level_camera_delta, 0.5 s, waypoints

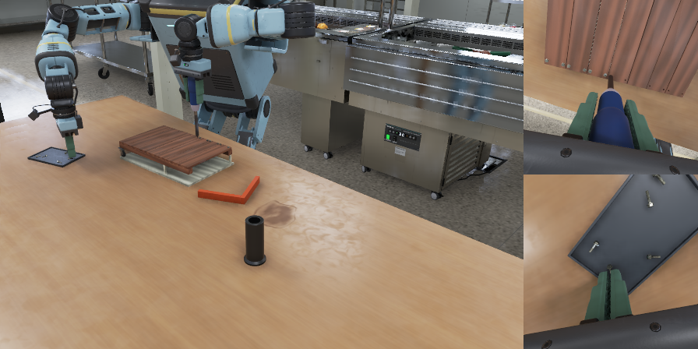R -594 594 1363, -1 100 0, -48 0 88, 3. L -206 433 1403, 0 100 0, -79 0 61, 34. Base. Camera 619, 0 44 90, 100 0 0

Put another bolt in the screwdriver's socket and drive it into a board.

R500500500500500500504 L500504499500500500486 B500500500
